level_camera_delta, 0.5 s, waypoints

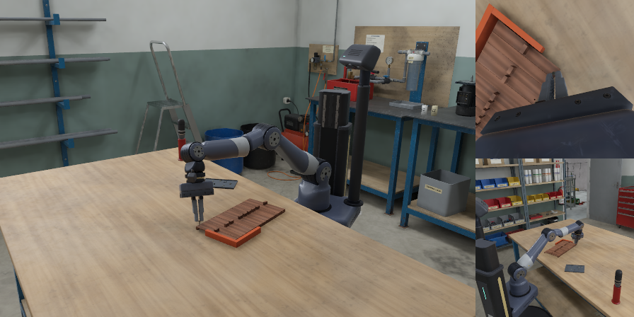R -130 624 1316, 10 93 -36, -96 -1 -28, 6. Base. Camera 660, 0 30 95, 100 0 0

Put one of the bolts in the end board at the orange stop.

R498503500500500501498
